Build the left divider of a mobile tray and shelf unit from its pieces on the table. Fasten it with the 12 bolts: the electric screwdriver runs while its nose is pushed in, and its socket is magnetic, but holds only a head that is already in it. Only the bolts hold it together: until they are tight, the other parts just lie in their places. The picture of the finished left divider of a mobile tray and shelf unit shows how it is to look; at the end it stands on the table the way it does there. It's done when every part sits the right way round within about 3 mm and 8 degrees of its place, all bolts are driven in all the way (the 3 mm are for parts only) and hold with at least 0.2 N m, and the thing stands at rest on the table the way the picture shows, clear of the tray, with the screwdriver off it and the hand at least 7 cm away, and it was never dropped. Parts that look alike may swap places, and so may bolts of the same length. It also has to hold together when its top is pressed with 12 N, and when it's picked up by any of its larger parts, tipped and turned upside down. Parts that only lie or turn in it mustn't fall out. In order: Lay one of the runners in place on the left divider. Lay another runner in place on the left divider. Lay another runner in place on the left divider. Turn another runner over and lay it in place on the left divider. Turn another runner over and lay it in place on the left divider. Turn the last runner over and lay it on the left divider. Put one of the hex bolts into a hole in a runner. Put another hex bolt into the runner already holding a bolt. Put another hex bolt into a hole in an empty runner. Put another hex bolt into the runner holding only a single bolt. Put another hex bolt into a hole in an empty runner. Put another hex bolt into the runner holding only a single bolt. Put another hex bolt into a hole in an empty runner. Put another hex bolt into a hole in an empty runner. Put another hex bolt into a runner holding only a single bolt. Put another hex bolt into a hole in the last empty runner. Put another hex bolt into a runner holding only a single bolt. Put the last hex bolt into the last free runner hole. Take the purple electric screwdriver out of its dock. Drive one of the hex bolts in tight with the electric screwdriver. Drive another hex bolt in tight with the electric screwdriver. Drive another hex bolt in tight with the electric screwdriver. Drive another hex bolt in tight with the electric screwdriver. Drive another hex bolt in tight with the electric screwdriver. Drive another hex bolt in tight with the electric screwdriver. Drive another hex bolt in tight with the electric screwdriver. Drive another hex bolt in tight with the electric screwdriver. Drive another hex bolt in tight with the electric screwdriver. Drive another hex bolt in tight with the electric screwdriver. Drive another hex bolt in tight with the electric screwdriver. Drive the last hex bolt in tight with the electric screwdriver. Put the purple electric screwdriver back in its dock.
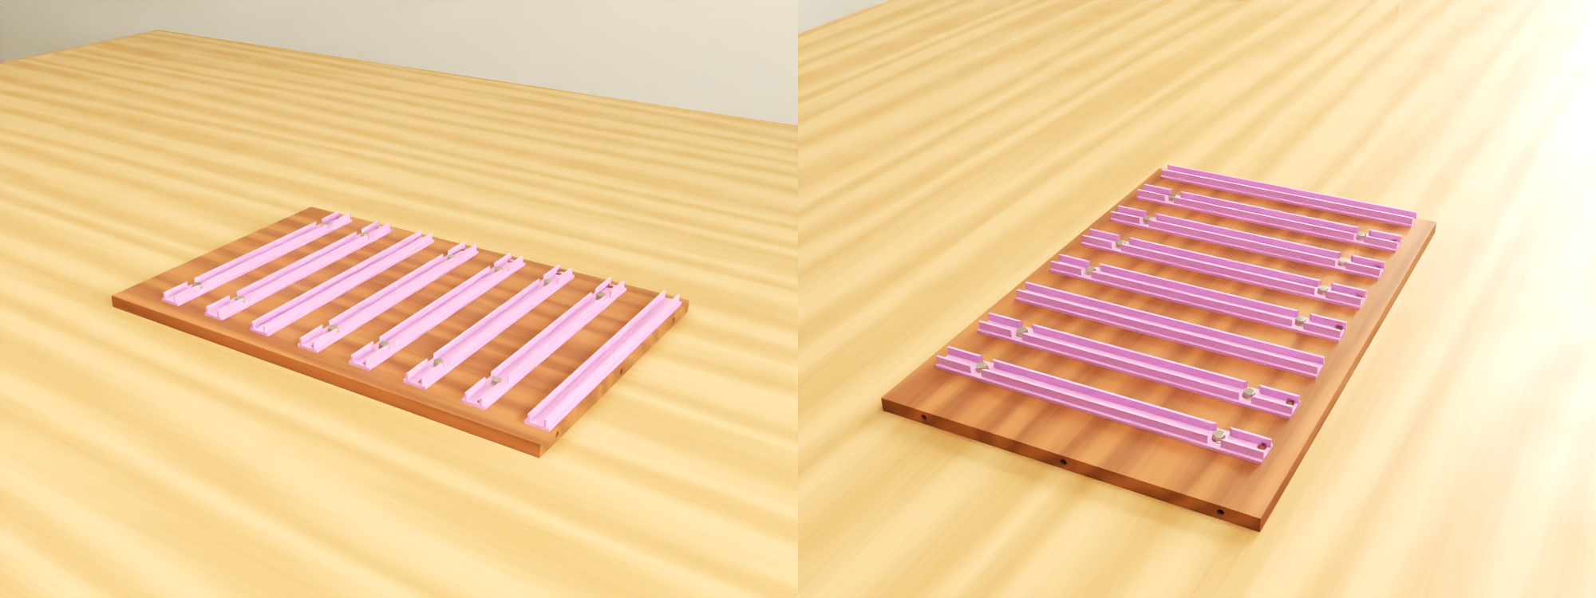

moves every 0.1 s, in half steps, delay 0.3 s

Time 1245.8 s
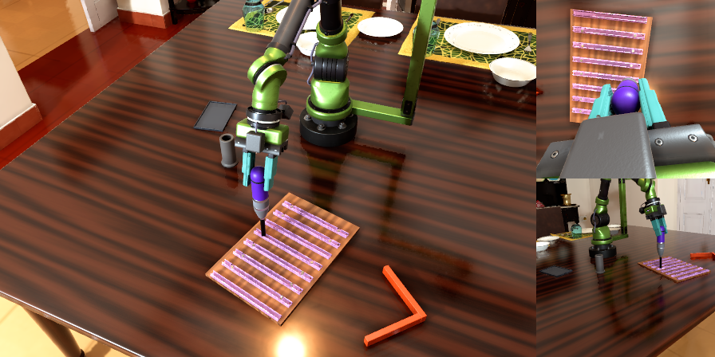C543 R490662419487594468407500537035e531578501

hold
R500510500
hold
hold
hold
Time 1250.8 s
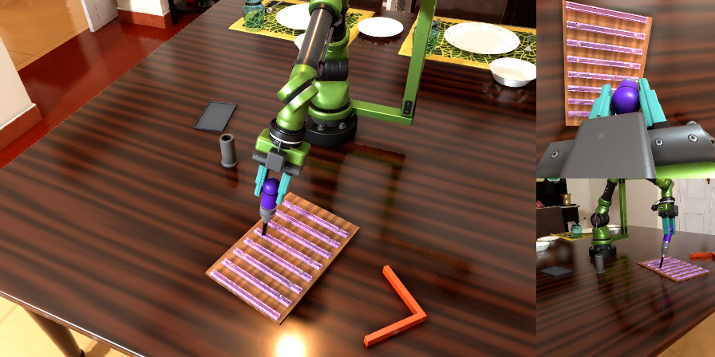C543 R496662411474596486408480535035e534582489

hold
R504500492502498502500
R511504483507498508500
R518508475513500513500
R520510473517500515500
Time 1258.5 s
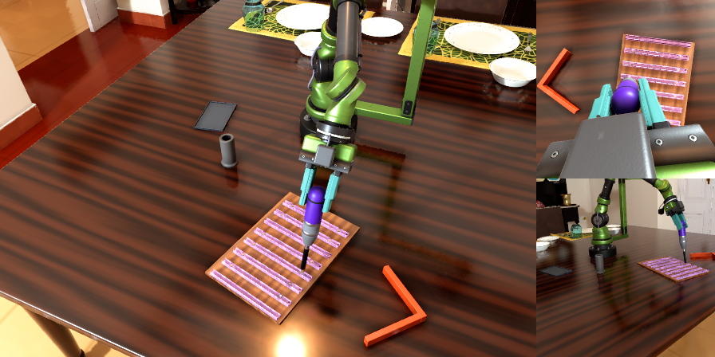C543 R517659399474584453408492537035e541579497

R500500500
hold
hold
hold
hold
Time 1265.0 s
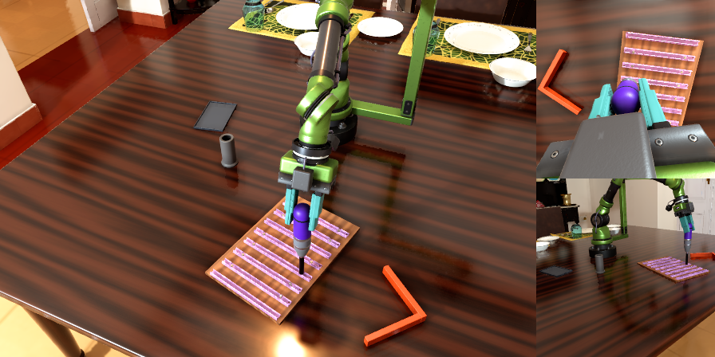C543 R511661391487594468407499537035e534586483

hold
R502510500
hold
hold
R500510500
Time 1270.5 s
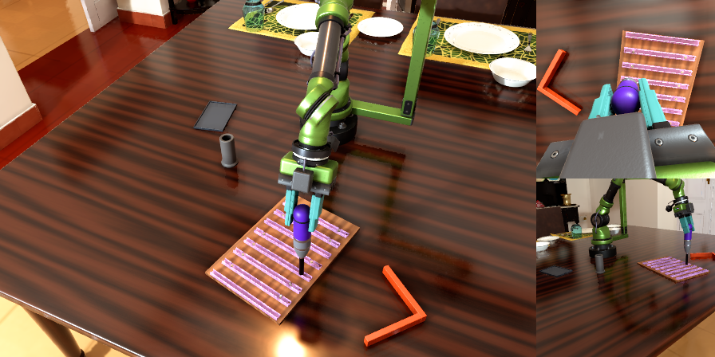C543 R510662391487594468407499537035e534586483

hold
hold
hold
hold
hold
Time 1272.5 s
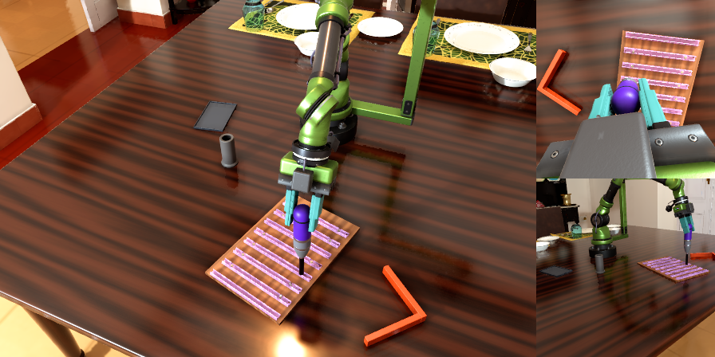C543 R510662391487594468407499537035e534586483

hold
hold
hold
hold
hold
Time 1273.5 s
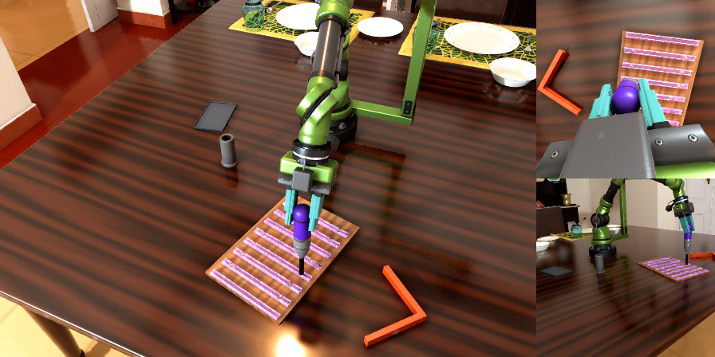C543 R510661391487594468407499537035e534586483

R468504498503500476500
R466506496503500476500
R470506496503500480500
R482504497501500488500
hold
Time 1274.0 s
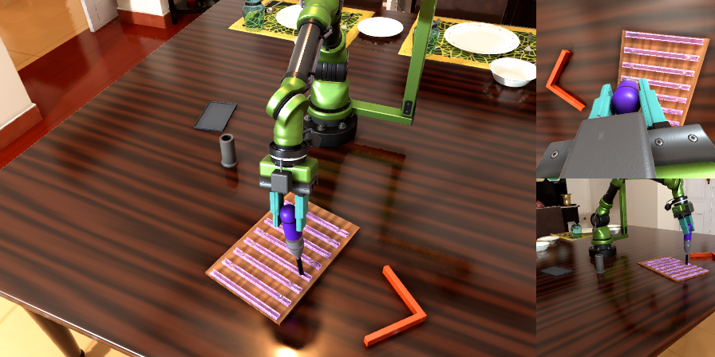C543 R504661390501595469408513537035e528588481

R498500500
hold
hold
R496500500500500498500
R484504497501500490500
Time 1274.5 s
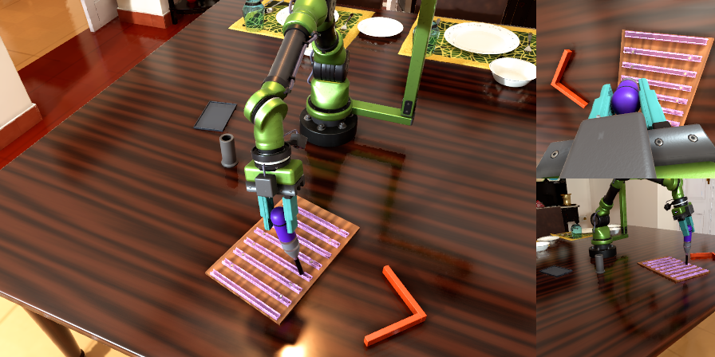C543 R501662390508595470409519537035e523591479

R474508496503500482500
R466510496503502476500
R466512496501500476500
R470510496501500478500
R476510497501500482500
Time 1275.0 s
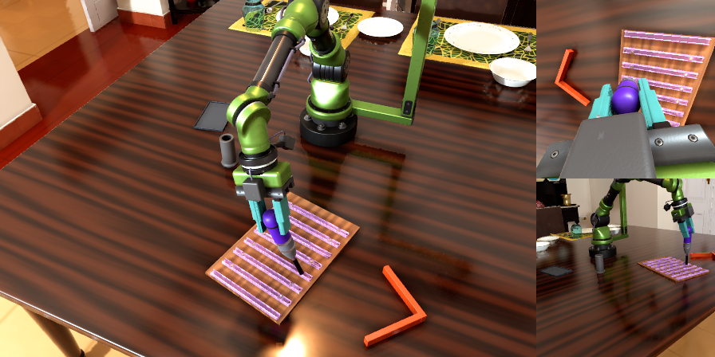C543 R497663389517594472411528537035e519594477

R484508499501500488500
R492504500
hold
R498498498500500500500
R496494498
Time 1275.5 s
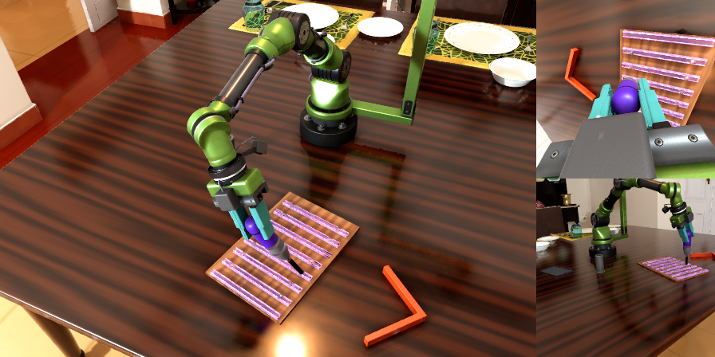C543 R491666389533590473417542538035e508602472

R496488500
R500484500500502504500
R506482498499502510500
R518476495501500518500
R529470492502500526500
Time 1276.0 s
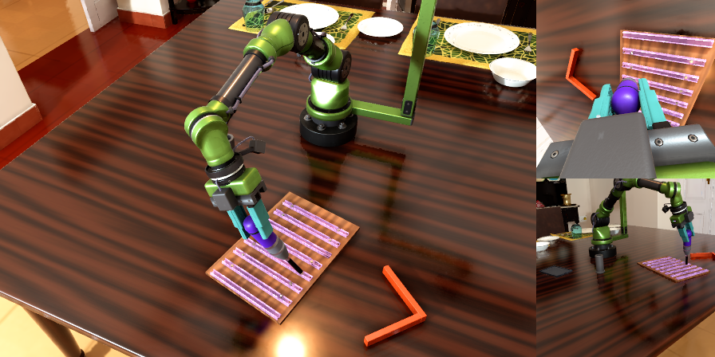C543 R490664389533591473417541538035e508603472

R543474493504500536500
R553478493505500544500
R561482492505498548500
R561486492505496546500
R557494494503496542500
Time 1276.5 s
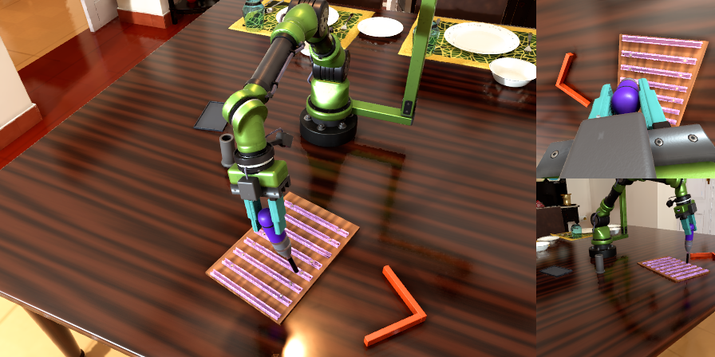C543 R498659387509596475410519539035e518597473

R546498495502496536500
R534502498502498524500
R520500499501498514500
hold
R502498500500500502500
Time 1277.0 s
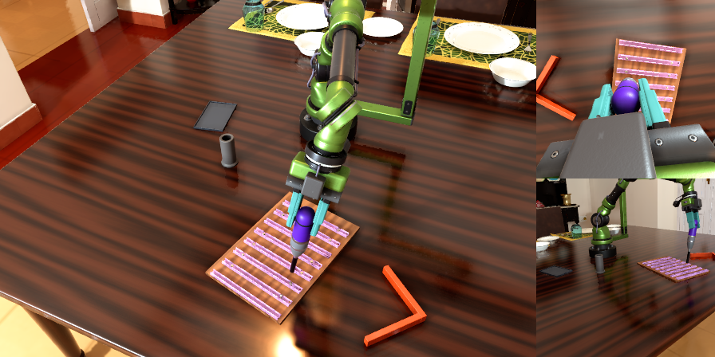C543 R512657385472593477409482536035e538592475

hold
hold
R500498500
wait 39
R494498506496498498500
R483496513491498491500
R471496520483498483500
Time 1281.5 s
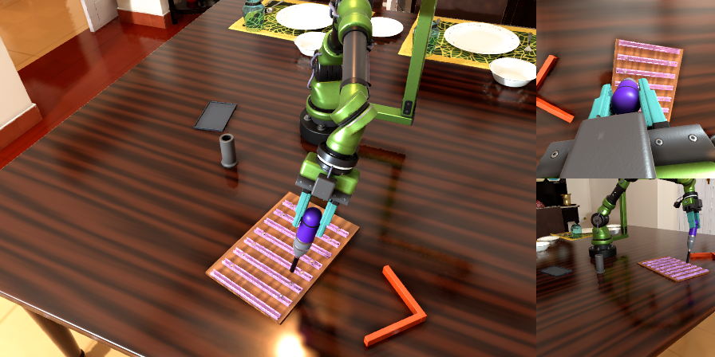C543 R513657385469592478409478536035e541592475

R460496528476498474500
R452498531472498470500
R452502533472498470500
R456508529474498472500
R458514525474500474500
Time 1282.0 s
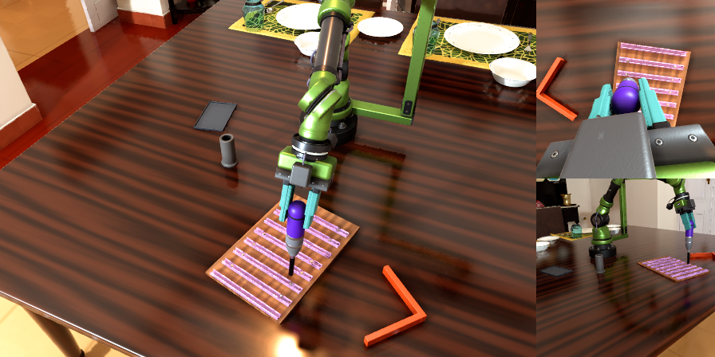C543 R506657390483591463407497536035e535586483

R469512516481502481500
R483506509491502489500
R498502502
hold
R500500500
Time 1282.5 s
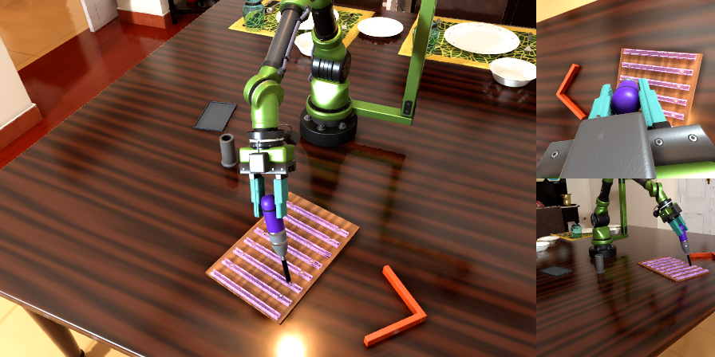C543 R496660396503583444409525533035e523582494

hold
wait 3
R500496500498500498500
hold
hold
hold
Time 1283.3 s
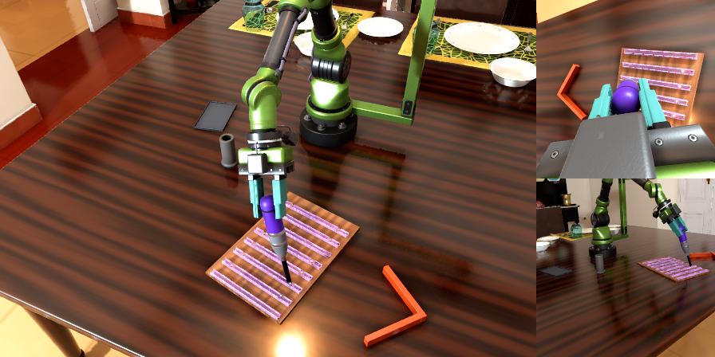C543 R496661396503583444409526533035e522582494

hold
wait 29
R500502500
R502506502
R504506502
R504502500
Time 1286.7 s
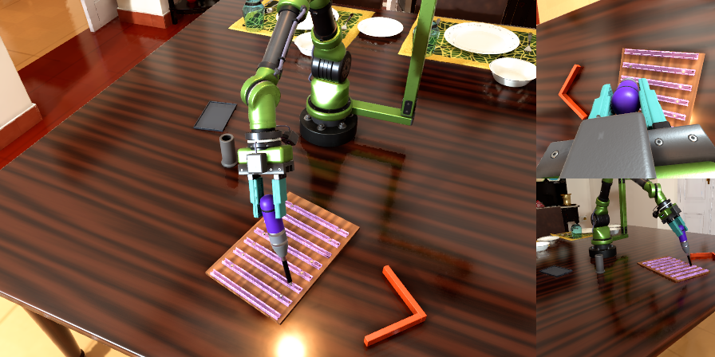C543 R496661396504582443409527533035e522582494

hold
hold
hold
hold
hold
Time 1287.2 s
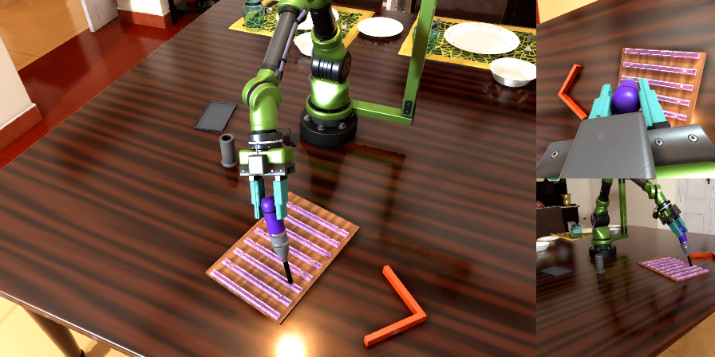C543 R497662396504582443410527533035e522582494

hold
hold
hold
hold
hold
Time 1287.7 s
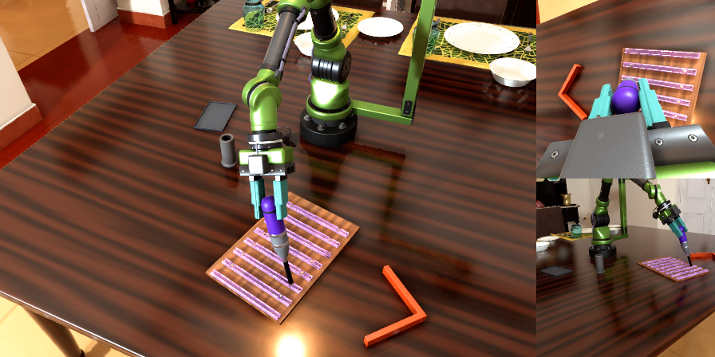C543 R497662396504582443410527533035e522582494

hold
hold
R504500496
R504498494
hold
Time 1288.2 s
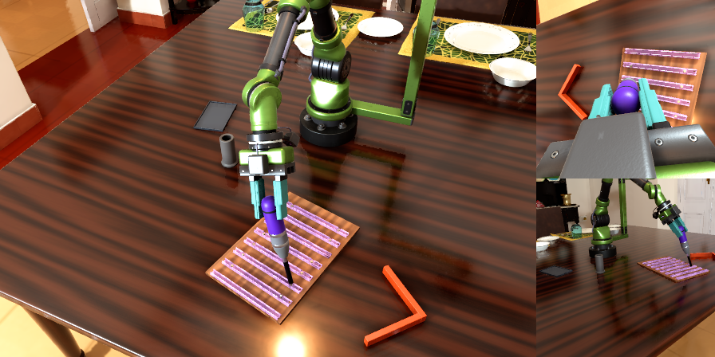C543 R497662396504582443410527533035e522582494

R502498498500500500500
R504496494502500502500
R509492489508500504500
R513492479514500507500
R518494471517500511500
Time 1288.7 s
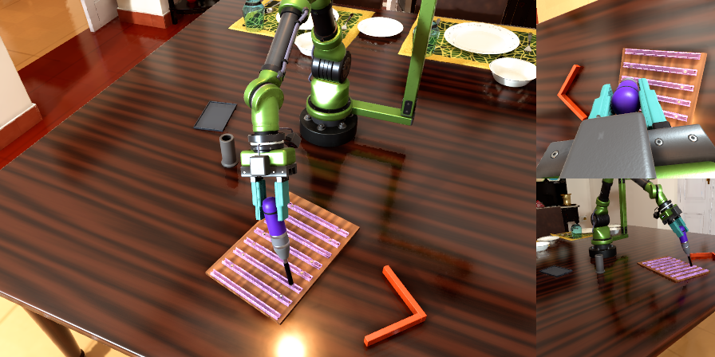C543 R497662395503583444409526533035e522582494

R522494465521500513500
R524494465521500515500
R522496467521500515500
R520496473517500513500
R511498485510500507500
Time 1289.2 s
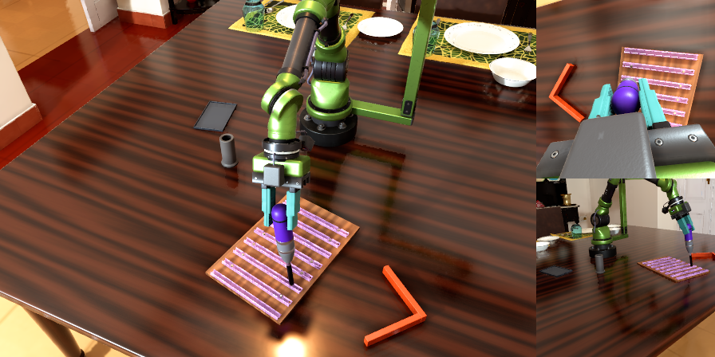C543 R502660389494591458407511536035e527585486

R504498494
hold
hold
hold
hold
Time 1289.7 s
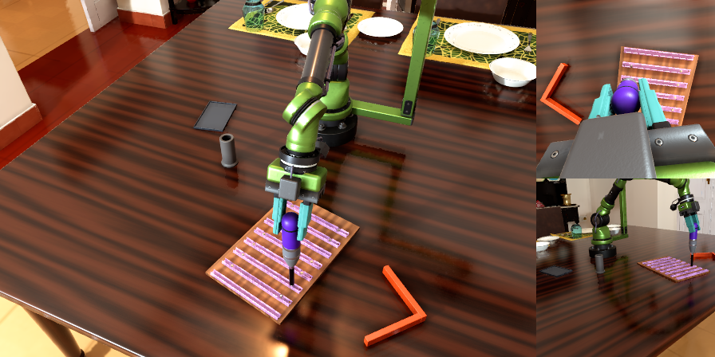C543 R505660384487594468407500537035e531591477

hold
hold
hold
hold
hold
hold
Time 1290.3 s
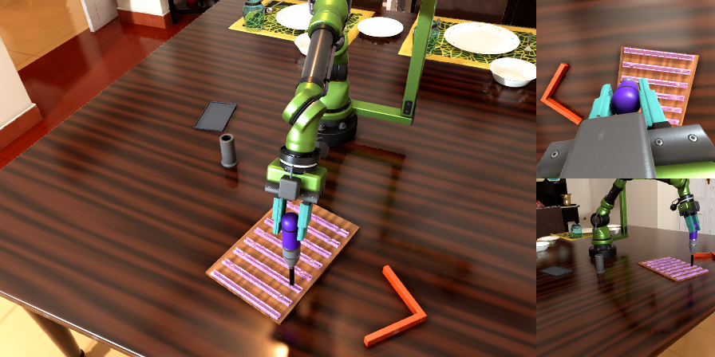C543 R505660384487594467407500537035e531591477

hold
hold
hold
hold
hold
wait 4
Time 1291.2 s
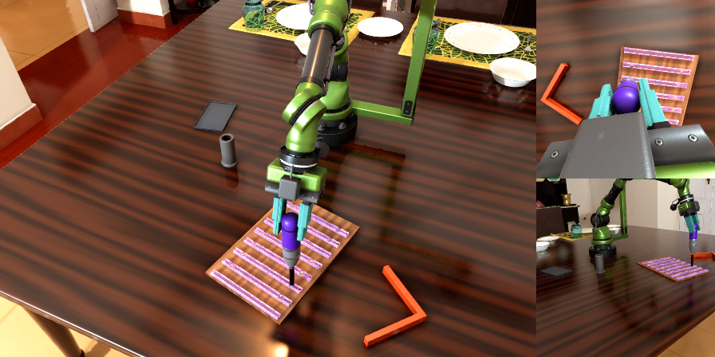C543 R505660384487594467407500537035e531591477

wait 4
R498498500
hold
R500502498
R502502500
R502500504
R500500506
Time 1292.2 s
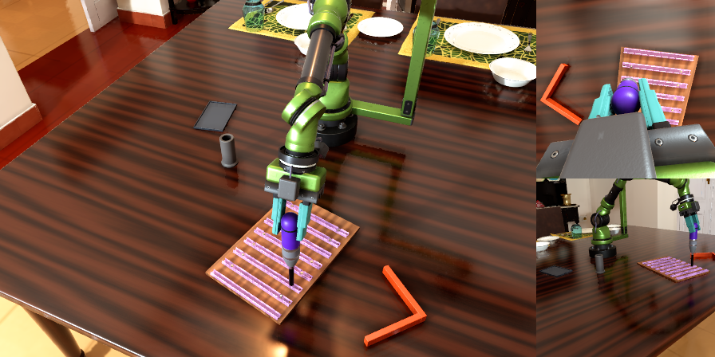C543 R505660384487594467407500537035e531591477

R496500502
R496502500
R500502496
R502502498
R502502500
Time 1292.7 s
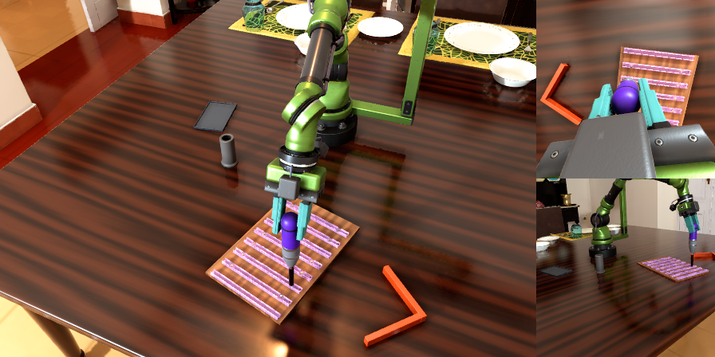C543 R505660384487593467407500537035e531590477

R500504502
hold
hold
R502508500
R502510500
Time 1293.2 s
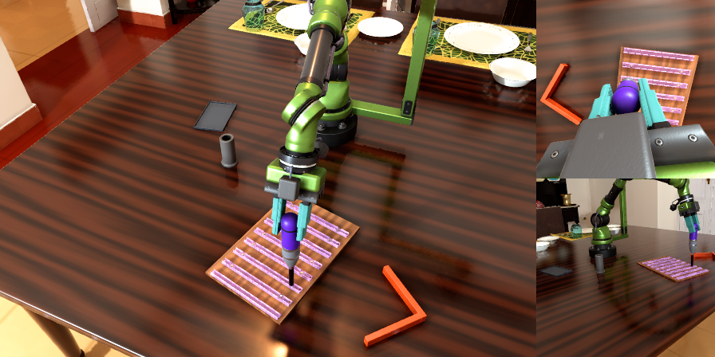C543 R505660384487594467407500537035e531591477

R502510500
R500510502
R498510504
hold
R498510498
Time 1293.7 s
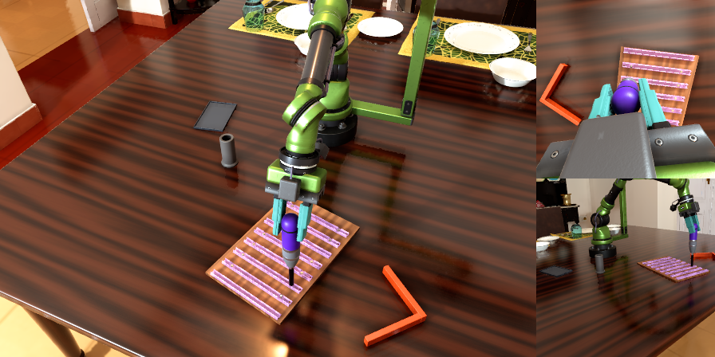C543 R505660384487594467407500537035e531591477

R500510496
R504508498
hold
R502510504
R498510504
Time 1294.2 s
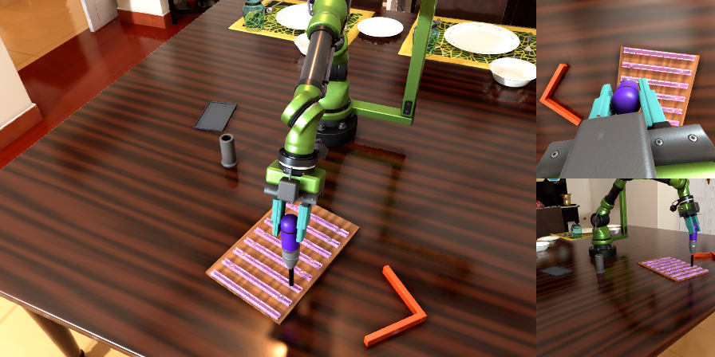C543 R505661384487594467407500537035e531591477

R494510500
hold
R498510500
R502510500
R502510500
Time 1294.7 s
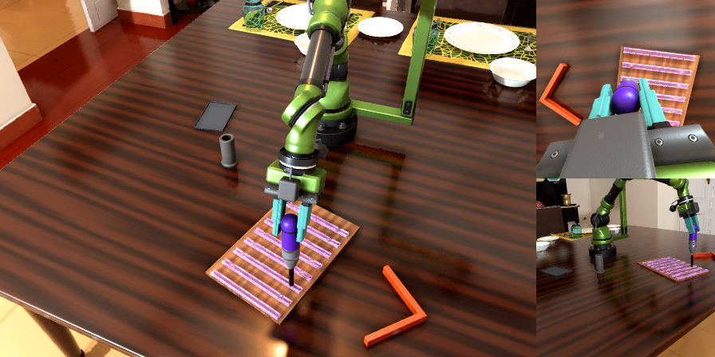C543 R505661384487594467407500537035e531591477

hold
hold
hold
R500510502
hold
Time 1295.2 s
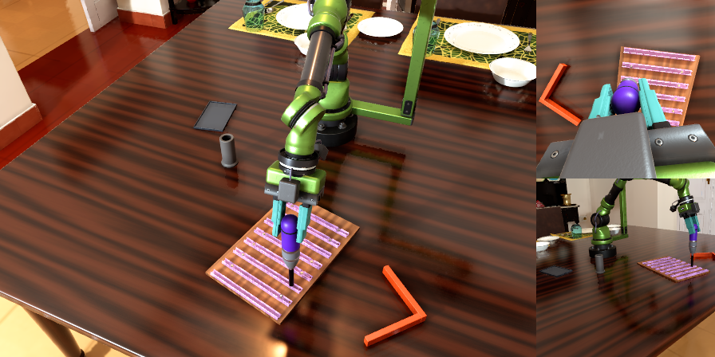C543 R505661384487594467407500537035e531591477

R500512500
hold
hold
hold
R502510502
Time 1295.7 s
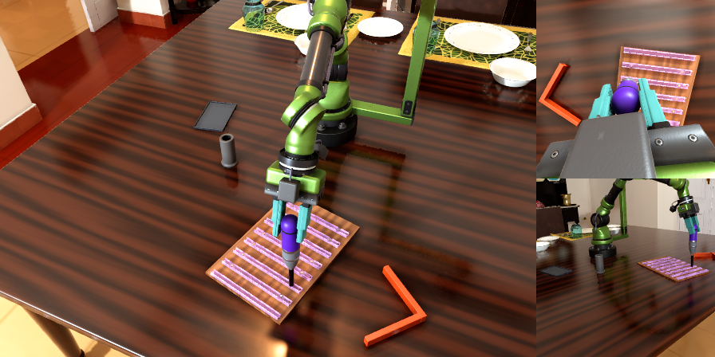C543 R505662384487594467407500537035e531591477

hold
R500510500
hold
R500512500
hold
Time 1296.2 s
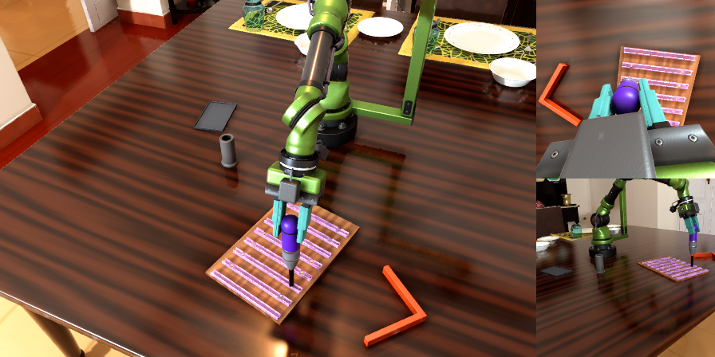C543 R505662384487593467407500537035e531591477

hold
hold
R502512500
hold
hold
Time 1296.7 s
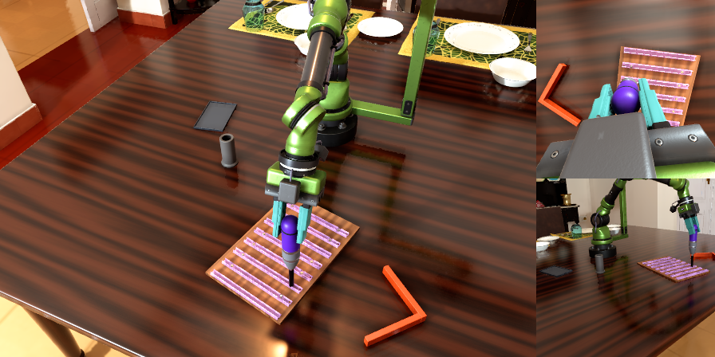C543 R505662384487594467407500537035e531591477

hold
hold
hold
hold
hold
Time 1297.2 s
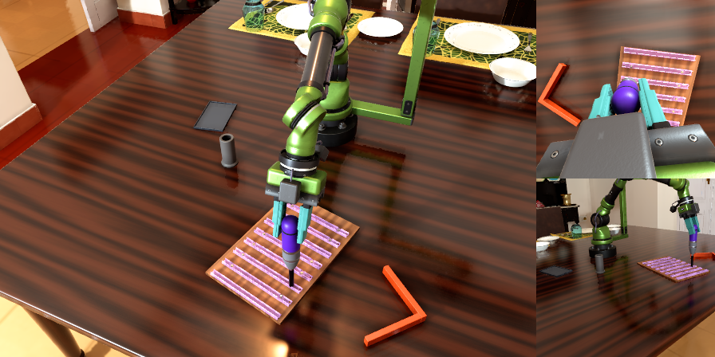C543 R505662384487594467407500537035e531591477

hold
hold
hold
hold
hold
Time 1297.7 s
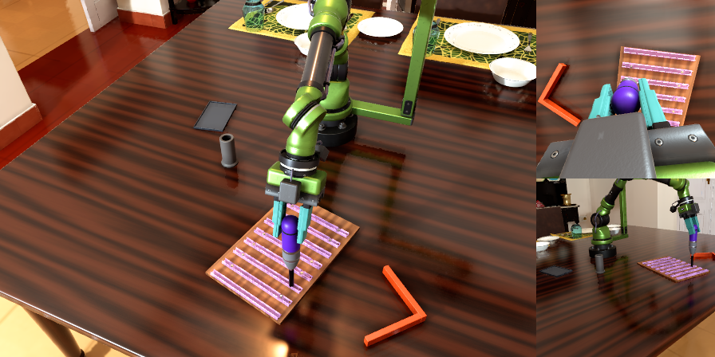C543 R505662384487594467407500537035e531591477

hold
hold
hold
hold
hold
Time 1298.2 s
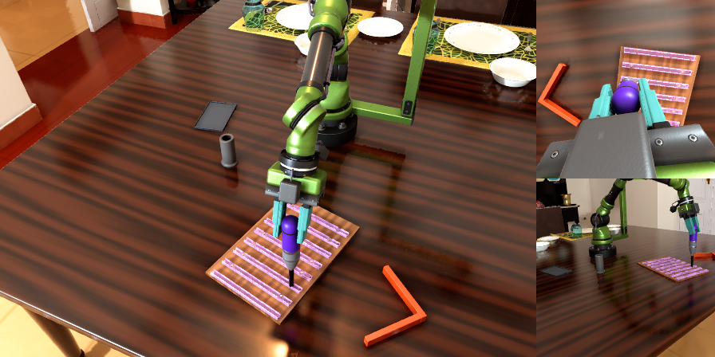C543 R505662384487594467407500537035e531591477

hold
hold
hold
hold
hold
hold
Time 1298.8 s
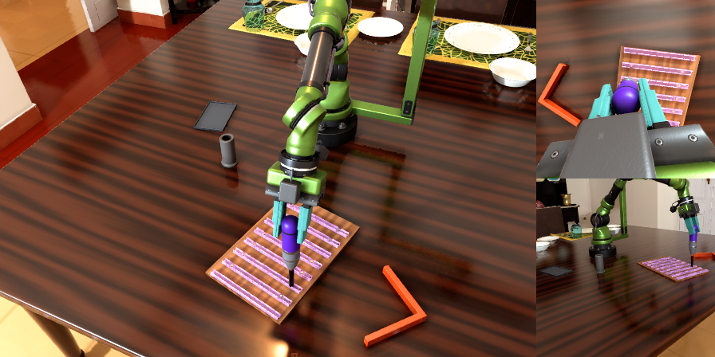C543 R505662384487594467407500537035e531591477

hold
R500508500
R502498500
R506492500502500502500
R512496501500500506500
R520498503499500512500
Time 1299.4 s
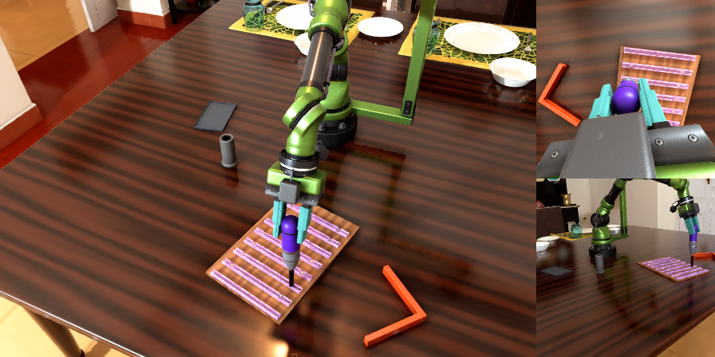C543 R505662384487594467407500537035e531591477

R528498504499500516500
R532498506499500518500
R530498506499500518500
R530498504499500518500
R528500504499500518500
